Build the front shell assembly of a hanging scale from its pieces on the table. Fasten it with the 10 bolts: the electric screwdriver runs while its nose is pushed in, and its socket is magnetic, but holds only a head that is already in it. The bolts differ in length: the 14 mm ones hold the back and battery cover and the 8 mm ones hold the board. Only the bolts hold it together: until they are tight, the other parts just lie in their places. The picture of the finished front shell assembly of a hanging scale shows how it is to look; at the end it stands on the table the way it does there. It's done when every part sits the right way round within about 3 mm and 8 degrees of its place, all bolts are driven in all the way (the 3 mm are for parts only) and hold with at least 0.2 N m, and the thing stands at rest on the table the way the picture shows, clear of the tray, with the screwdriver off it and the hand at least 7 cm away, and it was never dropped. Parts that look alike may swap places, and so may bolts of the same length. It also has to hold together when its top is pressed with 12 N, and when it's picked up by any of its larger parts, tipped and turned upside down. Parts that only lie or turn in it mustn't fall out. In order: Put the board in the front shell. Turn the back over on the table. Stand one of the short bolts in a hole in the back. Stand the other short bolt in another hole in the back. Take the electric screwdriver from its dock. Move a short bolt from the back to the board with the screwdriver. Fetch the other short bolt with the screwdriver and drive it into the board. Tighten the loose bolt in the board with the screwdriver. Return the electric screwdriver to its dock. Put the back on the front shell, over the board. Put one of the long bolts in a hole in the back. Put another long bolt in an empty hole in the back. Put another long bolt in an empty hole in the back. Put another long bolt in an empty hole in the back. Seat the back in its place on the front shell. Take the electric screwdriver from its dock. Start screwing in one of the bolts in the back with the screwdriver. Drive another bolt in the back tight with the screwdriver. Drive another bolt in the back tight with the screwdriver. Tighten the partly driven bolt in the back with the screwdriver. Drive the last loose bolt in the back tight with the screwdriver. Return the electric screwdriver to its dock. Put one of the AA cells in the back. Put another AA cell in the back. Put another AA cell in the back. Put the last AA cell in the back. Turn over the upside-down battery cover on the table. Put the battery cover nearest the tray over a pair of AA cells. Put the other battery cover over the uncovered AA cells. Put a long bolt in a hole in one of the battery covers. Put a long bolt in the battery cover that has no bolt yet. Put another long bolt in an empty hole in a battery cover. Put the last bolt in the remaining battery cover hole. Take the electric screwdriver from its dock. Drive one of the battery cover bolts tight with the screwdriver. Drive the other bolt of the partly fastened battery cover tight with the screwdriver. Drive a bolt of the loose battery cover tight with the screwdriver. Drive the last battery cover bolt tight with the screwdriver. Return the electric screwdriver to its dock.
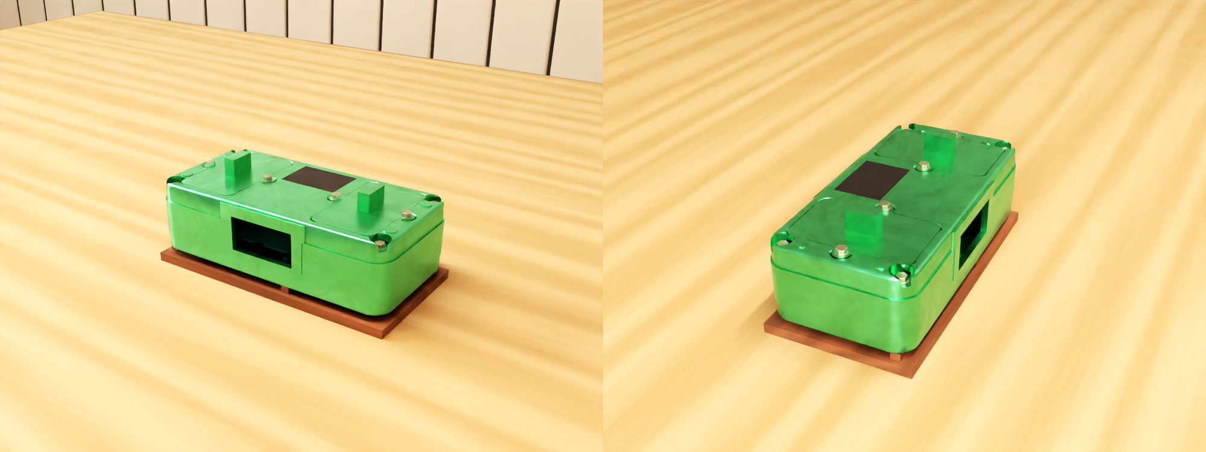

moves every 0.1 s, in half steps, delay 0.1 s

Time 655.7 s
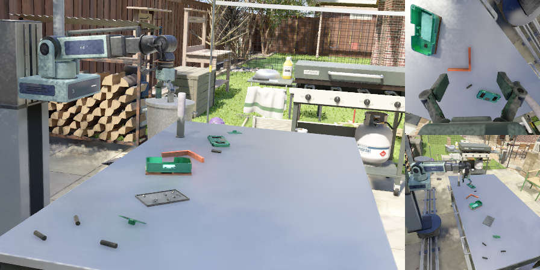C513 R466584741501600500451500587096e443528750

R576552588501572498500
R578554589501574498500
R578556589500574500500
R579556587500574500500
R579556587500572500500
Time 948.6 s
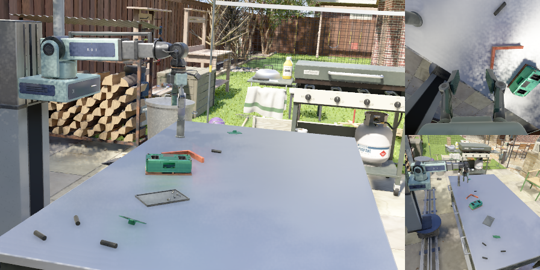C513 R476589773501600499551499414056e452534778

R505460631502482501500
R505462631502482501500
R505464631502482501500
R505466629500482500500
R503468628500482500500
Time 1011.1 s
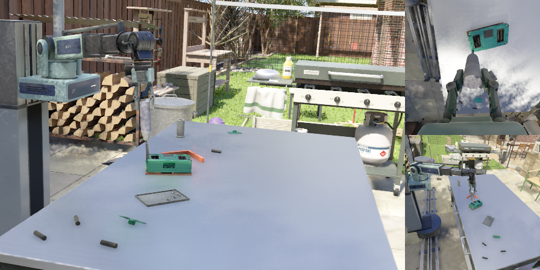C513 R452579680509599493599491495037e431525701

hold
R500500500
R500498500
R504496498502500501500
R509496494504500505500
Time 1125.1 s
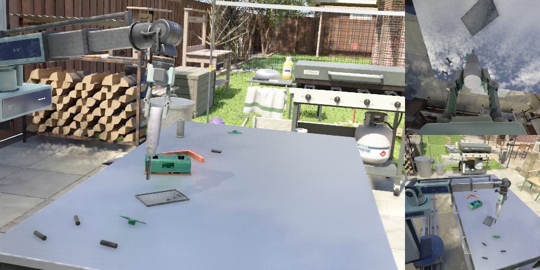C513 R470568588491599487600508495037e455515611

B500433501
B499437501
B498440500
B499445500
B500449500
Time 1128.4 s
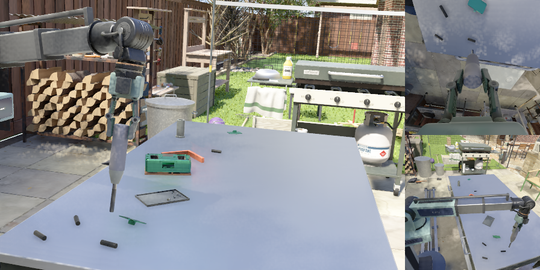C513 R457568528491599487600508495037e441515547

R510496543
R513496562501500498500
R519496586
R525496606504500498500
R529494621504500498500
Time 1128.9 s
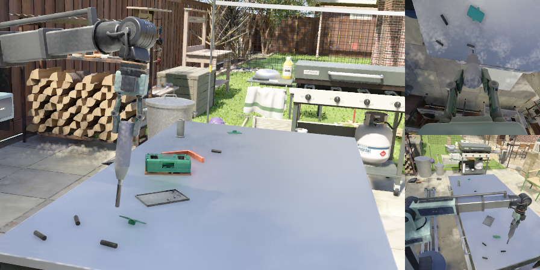C513 R459568538492599487600508495037e443515556

R532494631504500498500
R534492632504500498500
R534494632504500498500
R534494632504500498500
R535496634504500498500
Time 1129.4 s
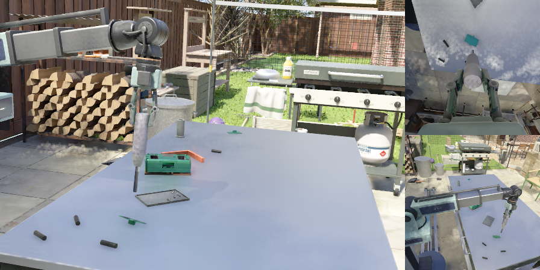C513 R466567564493599490600506495037e447514577

R534496636504500498500
R534496636505500496500
R532496635
R535496634
R535496634502500497500
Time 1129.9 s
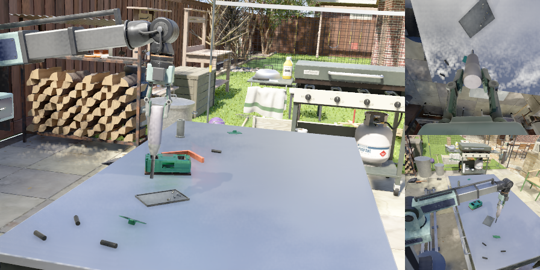C513 R473567593495600493600504495037e452514601

R535496634504500498500
R534496636505502496500
R532498635
R532498638504500498500
R531498637504500498500
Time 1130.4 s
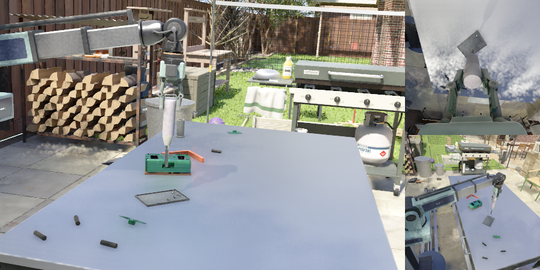C513 R480567621497600495600503494037e457514624

R532498635505500496500
R533498633
R533500633504500498500
R533500633504500498500
R531504629504500498500
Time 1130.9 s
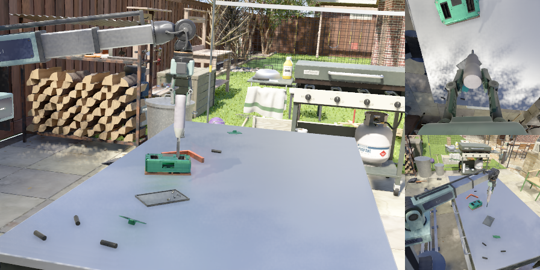C513 R486567650499600498600501494037e463514648

R528506623504500498500
R525510606502500497500
R519514586502500497500
R514522558
R507526536
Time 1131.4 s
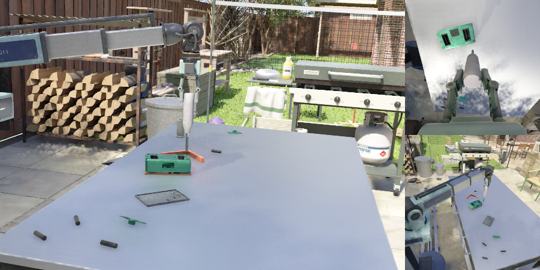C513 R492569674500600500600500494037e468515668

R503526517
R500520507
R501514503
R500508500
hold
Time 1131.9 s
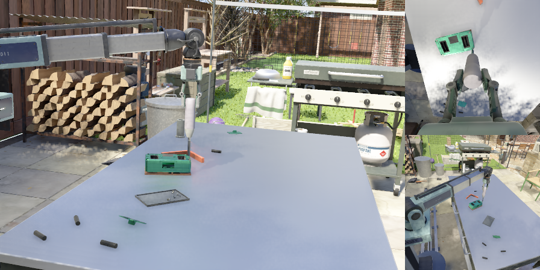C513 R493574679501600500600499494037e469520672

hold
hold
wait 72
R502498501502500501500
R507498500502500504500
R514500500502500508500
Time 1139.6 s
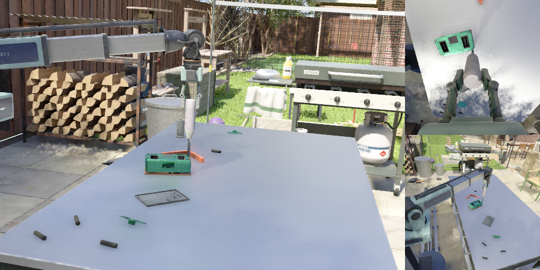C513 R493575679500600501600500494037e469521672

R523502501502500511500
R525502502502500511500
R525502502502500511500
R521500502502500508500
R515500503500500507500
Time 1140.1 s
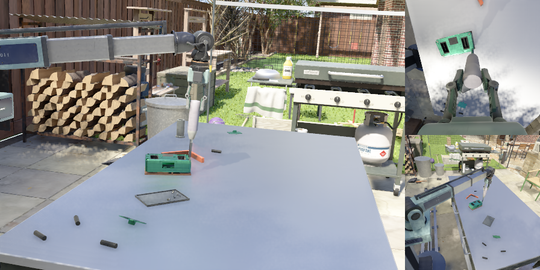C513 R498576680493600502600507495037e477521672

R511500502501500506500
hold
hold
R501498498
hold
hold
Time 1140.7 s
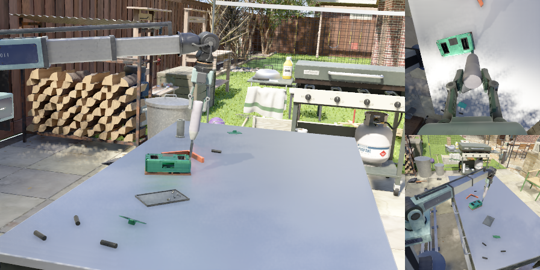C513 R500576680490599503599510495037e482522672

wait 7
R498500499
R498504499
R497508501
R499510502
R499510502
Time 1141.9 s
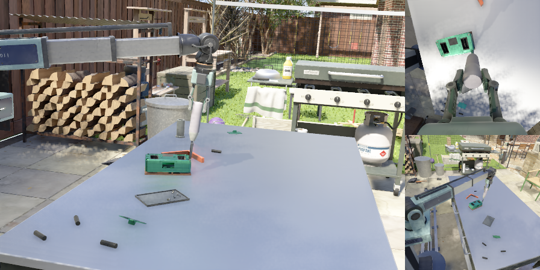C513 R499578680490599503599510495037e482523672

R499510502
R498508499
hold
hold
hold
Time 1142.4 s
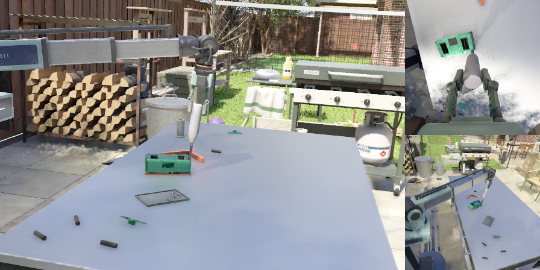C513 R499579680490599502599511495037e482524672

R500504500500500500500
R500500500
R500498500
R492496502501500496500
R484496502498500492500
R478496504498500489500
R476496503498500489500
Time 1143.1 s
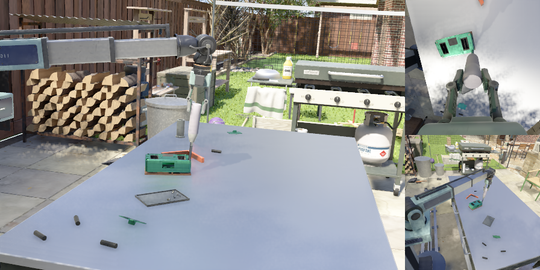C513 R498579680492600502600508495037e480524672

R476496503498500489500
R476496503498500489500
hold
hold
hold
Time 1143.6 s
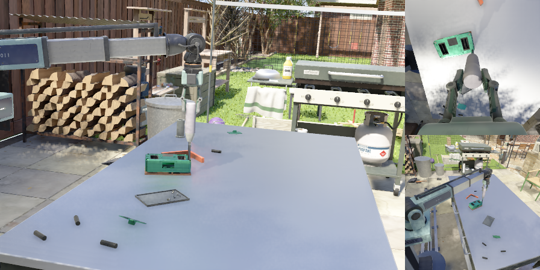C513 R493578681500600501600500494037e470524673

hold
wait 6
R503498502
R507498504
R506500506
R498500506
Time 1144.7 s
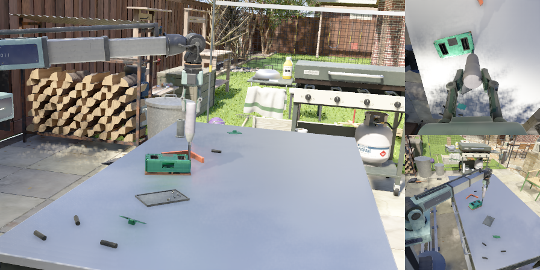C513 R494578681500600500600500494037e470524674

R492498502
R489498498
R493498493
R500498490
R504498493
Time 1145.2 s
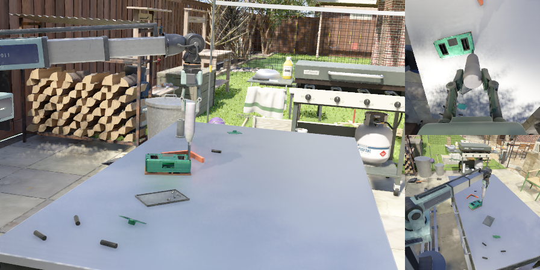C513 R493578681501600500600499494037e469524674

R507498497
R508498503
R504498508
R500498507
R494498506
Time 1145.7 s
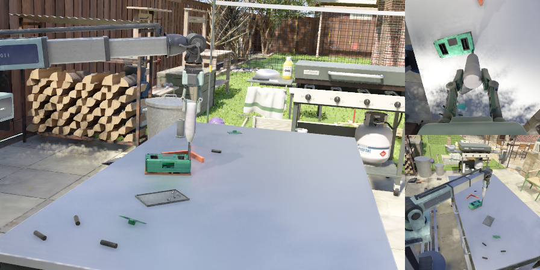C513 R494578681499600501600501494037e471524673

R493498500
R493498496
R497498493
R502498494
R504498498
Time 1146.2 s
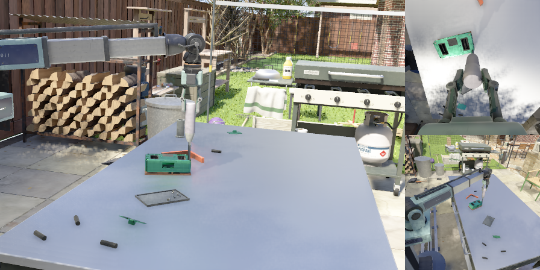C513 R493578681501600501600500494037e470524674

R506498502
R505498503
R501498506
R498498503
R494498501
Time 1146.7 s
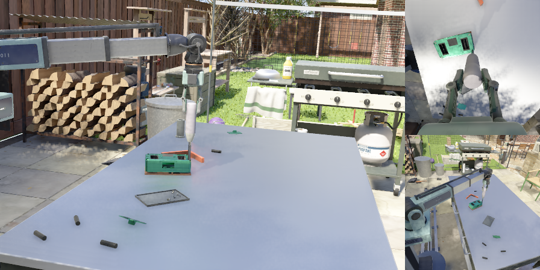C513 R494578681499600500600501494037e471524674

hold
R498498499
R501498498
R501498498
hold
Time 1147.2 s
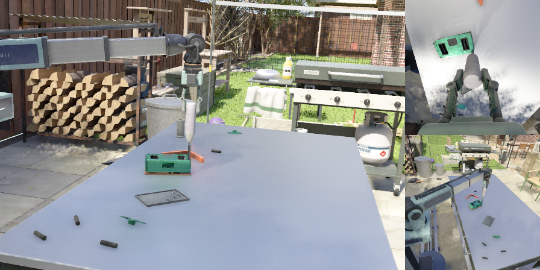C513 R494578681500600500600500494037e470524674

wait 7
R500500500
R500504500
R500508500
R500510500
hold
hold
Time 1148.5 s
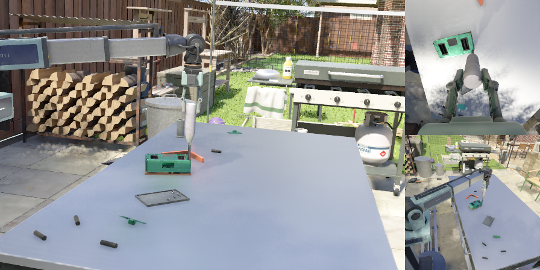C513 R494579681500600501600500494037e470524674

R500506500
hold
hold
hold
hold
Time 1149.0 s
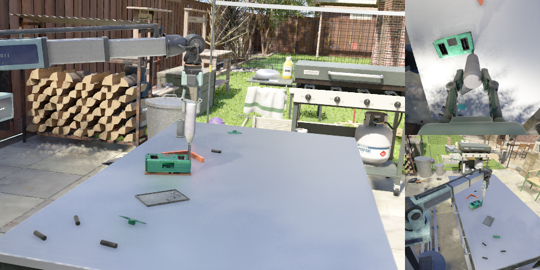C513 R494579681500600501600500494037e470524674

hold
hold
hold
R499502502
R499496502
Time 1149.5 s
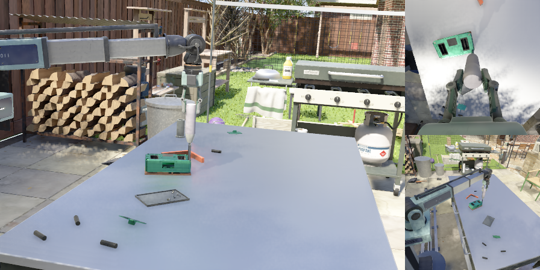C513 R494579681500600500600500494037e470524674

R499494502
hold
hold
hold
hold
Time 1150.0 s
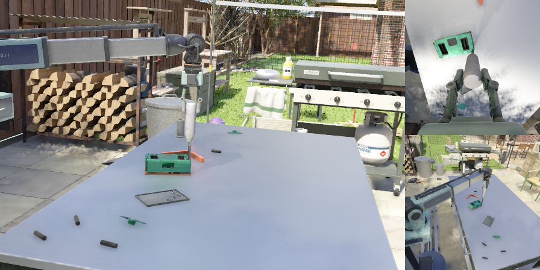C513 R494579681500600500600500494037e470524674

hold
hold
hold
hold
hold
